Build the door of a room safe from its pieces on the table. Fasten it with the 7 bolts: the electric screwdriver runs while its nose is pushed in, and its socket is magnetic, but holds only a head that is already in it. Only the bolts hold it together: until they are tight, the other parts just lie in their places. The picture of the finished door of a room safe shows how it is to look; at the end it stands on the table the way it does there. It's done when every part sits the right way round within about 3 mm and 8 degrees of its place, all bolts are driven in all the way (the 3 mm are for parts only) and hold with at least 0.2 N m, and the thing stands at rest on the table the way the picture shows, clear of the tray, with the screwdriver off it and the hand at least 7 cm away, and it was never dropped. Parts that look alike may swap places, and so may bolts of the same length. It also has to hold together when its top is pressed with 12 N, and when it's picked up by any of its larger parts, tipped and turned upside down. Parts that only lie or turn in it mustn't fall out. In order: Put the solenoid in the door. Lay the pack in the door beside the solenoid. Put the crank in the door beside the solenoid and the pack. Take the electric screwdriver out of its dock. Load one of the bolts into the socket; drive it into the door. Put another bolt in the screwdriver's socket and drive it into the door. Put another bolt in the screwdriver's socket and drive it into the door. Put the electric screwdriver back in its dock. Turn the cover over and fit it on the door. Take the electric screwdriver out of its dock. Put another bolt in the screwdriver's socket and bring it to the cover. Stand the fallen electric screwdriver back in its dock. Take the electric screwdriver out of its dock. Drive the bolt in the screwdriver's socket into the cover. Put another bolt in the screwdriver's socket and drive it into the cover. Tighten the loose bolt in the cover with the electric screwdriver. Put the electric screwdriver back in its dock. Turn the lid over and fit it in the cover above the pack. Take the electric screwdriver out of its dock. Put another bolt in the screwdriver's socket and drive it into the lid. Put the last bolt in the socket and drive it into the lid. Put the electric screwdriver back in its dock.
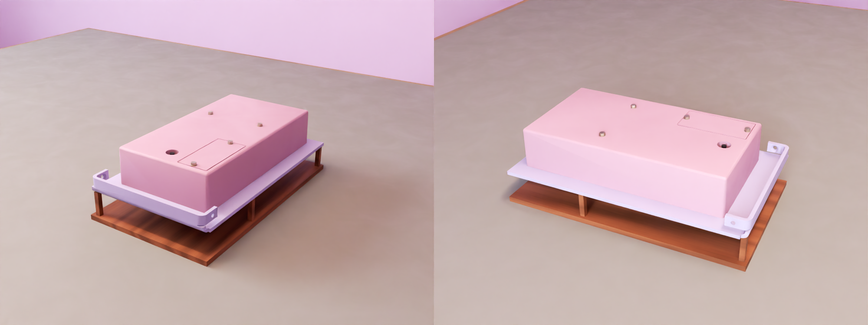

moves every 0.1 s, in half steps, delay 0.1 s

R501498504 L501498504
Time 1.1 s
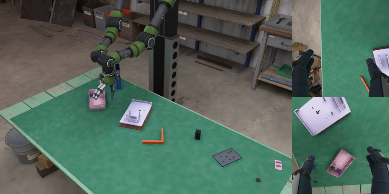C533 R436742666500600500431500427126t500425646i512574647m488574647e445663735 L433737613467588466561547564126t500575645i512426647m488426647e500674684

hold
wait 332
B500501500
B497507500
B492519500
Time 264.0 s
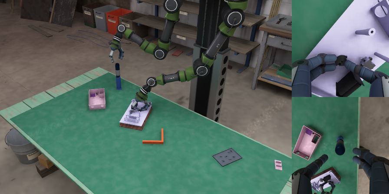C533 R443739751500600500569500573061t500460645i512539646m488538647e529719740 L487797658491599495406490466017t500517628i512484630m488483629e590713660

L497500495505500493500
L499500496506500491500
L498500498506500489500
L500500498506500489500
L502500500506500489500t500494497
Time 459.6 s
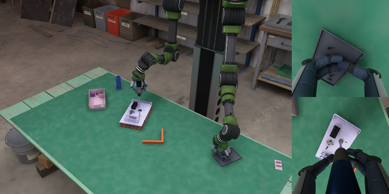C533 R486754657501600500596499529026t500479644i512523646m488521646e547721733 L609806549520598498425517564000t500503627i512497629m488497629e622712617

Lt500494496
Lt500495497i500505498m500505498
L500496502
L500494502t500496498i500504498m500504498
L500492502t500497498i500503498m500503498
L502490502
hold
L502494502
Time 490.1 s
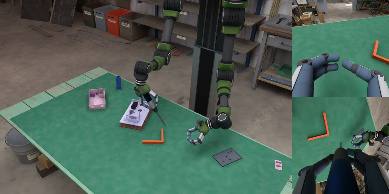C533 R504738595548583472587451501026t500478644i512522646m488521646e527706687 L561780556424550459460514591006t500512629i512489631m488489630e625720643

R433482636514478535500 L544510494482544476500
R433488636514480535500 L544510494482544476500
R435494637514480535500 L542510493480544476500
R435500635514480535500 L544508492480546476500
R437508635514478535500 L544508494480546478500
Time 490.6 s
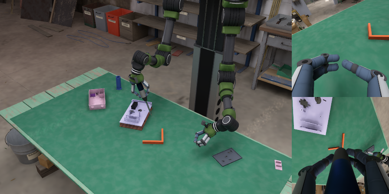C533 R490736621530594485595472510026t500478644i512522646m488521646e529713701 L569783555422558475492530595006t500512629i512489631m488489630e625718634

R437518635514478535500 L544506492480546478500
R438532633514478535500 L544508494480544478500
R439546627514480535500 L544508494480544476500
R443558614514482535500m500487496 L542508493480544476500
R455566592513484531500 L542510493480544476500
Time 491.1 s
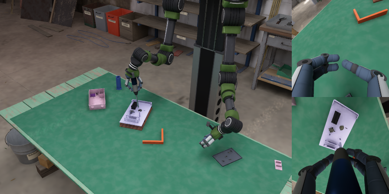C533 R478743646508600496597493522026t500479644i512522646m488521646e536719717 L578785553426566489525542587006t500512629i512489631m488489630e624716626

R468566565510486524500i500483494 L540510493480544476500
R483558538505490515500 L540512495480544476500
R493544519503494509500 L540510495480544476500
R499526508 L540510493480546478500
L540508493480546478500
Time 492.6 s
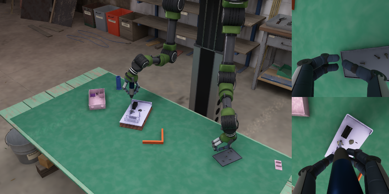C533 R473755654497600501596503529026t500479644i512523646m488521646e542721726 L603793549466594508594534506006t500512629i512489631m488489630e622716626

L539510497480544478500
L537510496480544478500
L539510497480542478500
L537508496480540478500
L533508498483536481500
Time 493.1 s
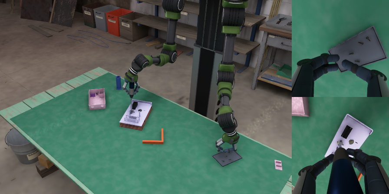C533 R473755654497600501596503529026t500479644i512523646m488521646e542721726 L610795548480598503595520477006t500512629i512489631m488489630e623718633

L527506499484530485500
L520506500490522490500
L514504500491514492500
hold
hold
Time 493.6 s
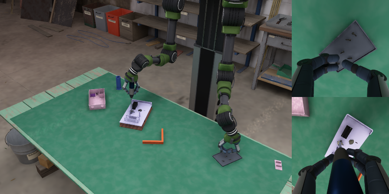C533 R473755654497600501596503529026t500479644i512523646m488521646e542721726 L615796547488599499592511462006t500512629i512489631m488489630e623719637

hold
hold
hold
hold
hold
hold
hold
Rm500486495
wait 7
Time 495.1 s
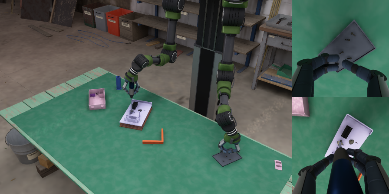C533 R473755654497600501596503529026t500479644i512523646m488521646e542721726 L615796547488599498592510462006t500512629i512489631m488489630e623719637

hold
hold
hold
hold
hold
hold
Rt500518493
hold
hold
hold
hold
hold
Ri500482493
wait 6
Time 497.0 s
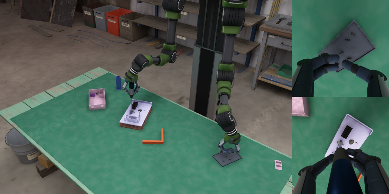C533 R473755654497600501596503529026t500479644i512523646m488521646e542721726 L615796547488599498592510462006t500512629i512489631m488489630e623719637

hold
hold
hold
hold
hold
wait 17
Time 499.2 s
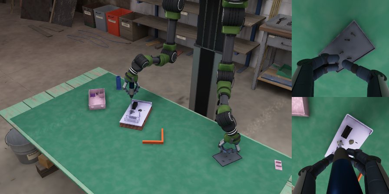C533 R473755654497600501596503529026t500479644i512523646m488521646e542721726 L615796547488599498592510462006t500512629i512489631m488489630e623719637

hold
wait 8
R503498505
R505498507
R507500507
R507502507
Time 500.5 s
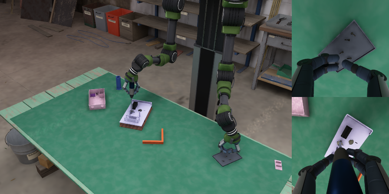C533 R474755655497600501596503529026t500479644i512523646m488521646e543721727 L615796547488599498592510462006t500512629i512489631m488489630e623719637

R505504507
R503506505
hold
R502504502
R502504502
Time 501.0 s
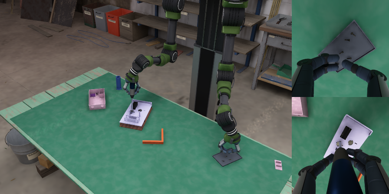C533 R474756655497600501596503529026t500479644i512523646m488521646e543721727 L615796547488599498592510462006t500512629i512489631m488489630e623719637

R502504502
R502504500
R502504500
R500504500
R500504500
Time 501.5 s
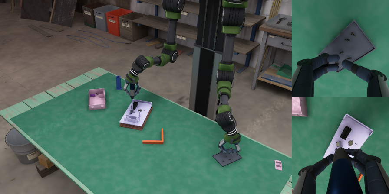C533 R474758655497600501596503529026t500479644i512522646m488521646e543721728 L615796547488599498592510462006t500512629i512489631m488489630e623719637

R500504502t500518494
R500506502
R500496502
hold
hold
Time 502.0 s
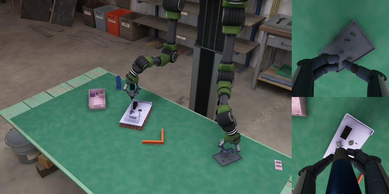C533 R474758655497600501596503529026t500479644i512522646m488521646e543721727 L615796547488599498592510462006t500512629i512489631m488489630e623719637

Rt500518493
hold
hold
hold
hold
hold
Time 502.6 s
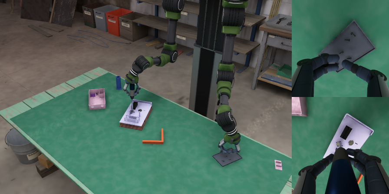C533 R474758655497600501596503529026t500479644i512522646m488521646e543721727 L615796547488599498592510462006t500512629i512489631m488489630e623719637

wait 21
R502494502
R501492504
hold
hold
R502494502
hold
hold
hold
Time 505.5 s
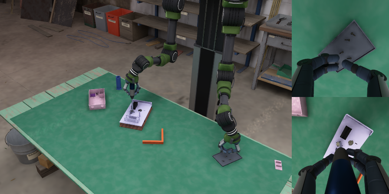C533 R474757655497600501596503529026t500479644i512522646m488521646e543721727 L615796547488599498592510462006t500512629i512489631m488489630e623719637

hold
hold
hold
hold
hold
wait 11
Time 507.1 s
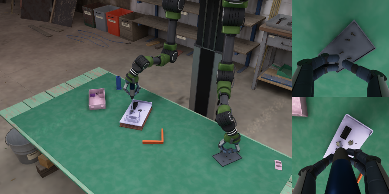C533 R474757655497600501596503529026t500479644i512522646m488521646e543721727 L615796547488599498592510462006t500512629i512489631m488489630e623719637

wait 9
R500498502
R498498502
hold
R497498504
R497500504
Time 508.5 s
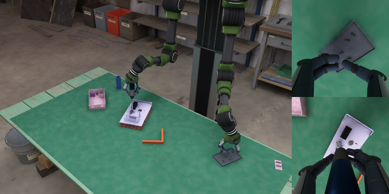C533 R474757655497600501596503529026t500479644i512522646m488521646e543721727 L615796547488599498592510462006t500512629i512489631m488489630e623719637

R500502502
R500504502
R502504502
R502504502
R502496502
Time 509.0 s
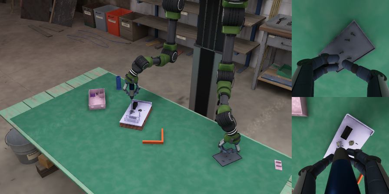C533 R474758655497600501596503529026t500479644i512522646m488521646e543721727 L615796547488599498592510462006t500512629i512489631m488489630e623719637

hold
R500496502
hold
hold
hold
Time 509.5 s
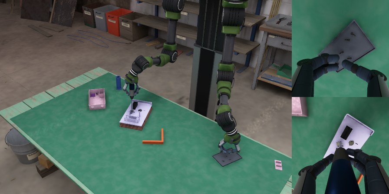C533 R474758655497600501596503529026t500479644i512522646m488521646e543721727 L615796547488599498592510462006t500512629i512489631m488489630e623719637

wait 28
R502494502
R502490502
hold
hold
hold
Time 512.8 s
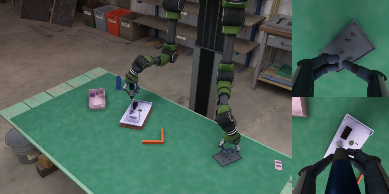C533 R474757655497600501596503529026t500479644i512522646m488521646e543721727 L615796547488599498592510462006t500512629i512489631m488489630e623719637

hold
hold
hold
hold
hold
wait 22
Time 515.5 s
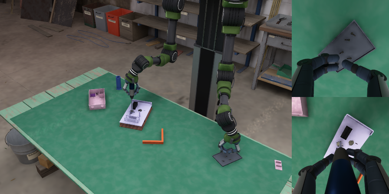C533 R474757655497600501596503529026t500479644i512522646m488521646e543721727 L615796547488599498592510462006t500512629i512489631m488489630e623719637

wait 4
R504498503
R504500503
R502502502
R502502502
R500502502
R502504502
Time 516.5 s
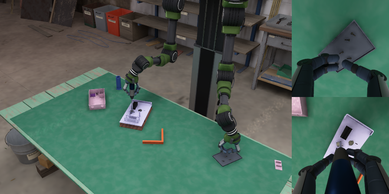C533 R474758655497600501596503529026t500479644i512522646m488521646e543721727 L615796547488599498592510462006t500512629i512489631m488489630e623719637

R502506502
R502506502
R502506502
R502508502
hold
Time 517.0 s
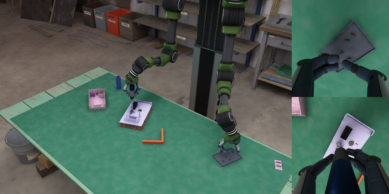C533 R474759655497600501596503529026t500479644i512522646m488521646e543721728 L615796547488599498592510462006t500512629i512489631m488489630e623719637

R502496502
hold
hold
hold
hold
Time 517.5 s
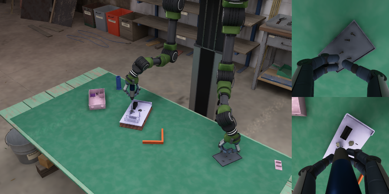C533 R474759655497600501596503529026t500479644i512522646m488521646e543721728 L615796547488599498592510462006t500512629i512489631m488489630e623719637

hold
hold
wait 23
R502500502
R502508502
R502518502
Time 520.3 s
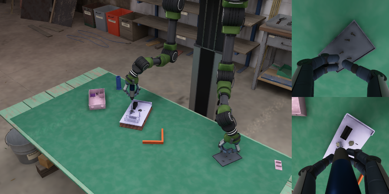C533 R474760655497600501596503529026t500479644i512522646m488521646e544721728 L615796547488599498592510462006t500512629i512489631m488489630e623719637

R501524504
R501526504
R501526504
R501528504
R501530504t500518493i500484495m500486495
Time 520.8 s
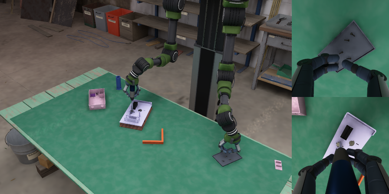C533 R474761655496600500596504529026t500479643i512522645m488521645e544721728 L615796547488599498592510462006t500512629i512489631m488489630e623719637

hold
hold
R501528506
hold
hold
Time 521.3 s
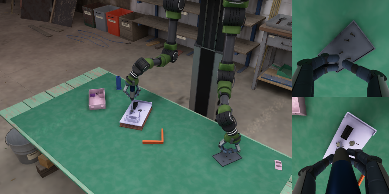C533 R474761655496600501596504529026t500479643i512523645m488521645e543721728 L615796547488599498592510462006t500512629i512489631m488489630e623719637

hold
hold
hold
R503528507
hold
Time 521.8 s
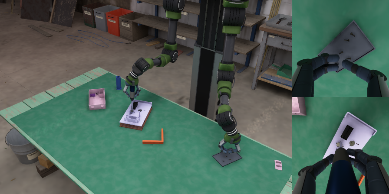C533 R474761655496600501596504529026t500479643i512523645m488521645e543721728 L615796547488599498592510462006t500512629i512489631m488489630e623719637

hold
hold
hold
R501528506
hold
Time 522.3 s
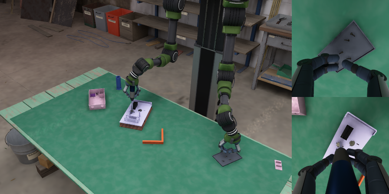C533 R474762655496600501596504529026t500479643i512523645m488521645e543721728 L615796547488599498592510462006t500512629i512489631m488489630e623719637

hold
hold
hold
R503528507
hold
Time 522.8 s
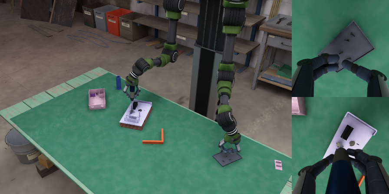C533 R474762655496600501596504529026t500479643i512523645m488521645e543721728 L615796547488599498592510462006t500512629i512489631m488489630e623719637

hold
hold
hold
R501528506
hold
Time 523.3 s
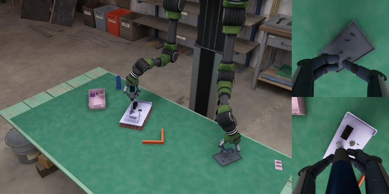C533 R474762655496600501596504529026t500479643i512523645m488521645e543721728 L615796547488599498592510462006t500512629i512489631m488489630e623719637

hold
hold
hold
hold
hold
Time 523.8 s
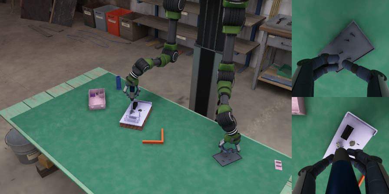C533 R474762655496600500596504529026t500479643i512523645m488521645e543721728 L615796547488599498592510462006t500512629i512489631m488489630e623719637

hold
hold
hold
hold
hold
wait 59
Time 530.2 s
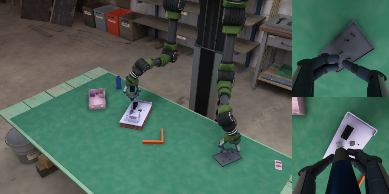C533 R474762655496600500596504529026t500479643i512523645m488521645e543721728 L615796547488599498592510462006t500512629i512489631m488489630e623719637

hold
hold
hold
hold
hold
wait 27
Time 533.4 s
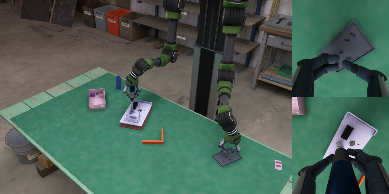C533 R474762655496600500596504529026t500479643i512523645m488521645e543721728 L615796547488599498592510462006t500512629i512489631m488489630e623719637

hold
hold
hold
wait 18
R503522507 L496502501
R503506507 L494514501
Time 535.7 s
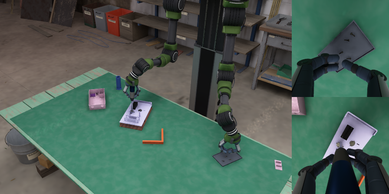C533 R474762655496600500596504529026t500479643i512523645m488521645e543721728 L615796547488599498592510462006t500512629i512489631m488489630e623719637

R503488507 L490526498500502500500
R503470505 L490536498
R505456505 L492540499
R505452505 L496538501500502500500
R503454505i500483495 L500532502
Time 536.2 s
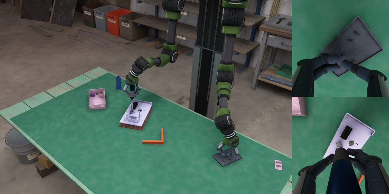C533 R474757655497600501596503529026t500479643i512523646m488521645e543721728 L613803546488599499592510461006t500512629i512489631m488489630e622719635

R503470505 L502526502
L502520502
Rm500485495
L500508502
R500498500
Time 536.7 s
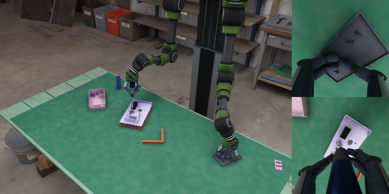C533 R474754656497600501596503529026t500479643i512523646m488521646e543721727 L613806546488599498591510461004t500511628i512489631m488489630e622718633

Lt500502502
hold
Lt500503503
hold
Lt500504503
Lt500504504
hold
Lt500504504
Lt500505504
hold
Lt500505504
hold
Lt500506504
hold
Lt500506505
hold
Lt500506505
hold
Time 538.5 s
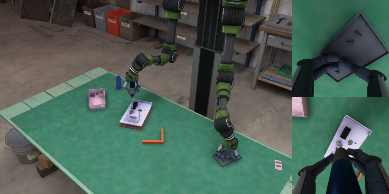C533 R474754656497600501596503529026t500479643i512523646m488521646e543721727 L613805546489599498591510461005t500512630i512489631m488489630e622718633

hold
Lt500507505
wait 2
L502506502
L502504502t500503504i500502500m500501501
Lt500496501i500505499m500505500
L502504502t500495500i500505500m500505500
Lt500495500i500505500m500505500
Lt500498499i500502499m500502499
Lt500495496i500505497m500505497
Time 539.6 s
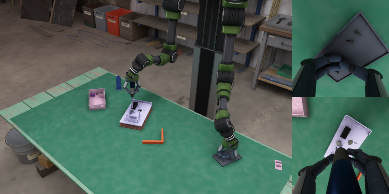C533 R474754655497600501596503529026t500479643i512523646m488521646e543721727 L613806546488599498591510461000t500506629i512495631m488495631e622718633

L499500504t500491494i500508496m500507496
Lt500490493i500508495m500508495
Lt500493496i500506497m500506497
Ri500482494
hold
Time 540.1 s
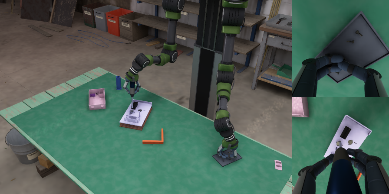C533 R474754655497600501596503529026t500479643i512523646m488521646e543721727 L613806546488599499591510461000t500503627i512497629m488497629e622718633

Lt500494497
L502496502i500505498m500504498
L502494502t500495497i500504498
L502492502t500497498i500503498m500503499
L500492502
L500492502
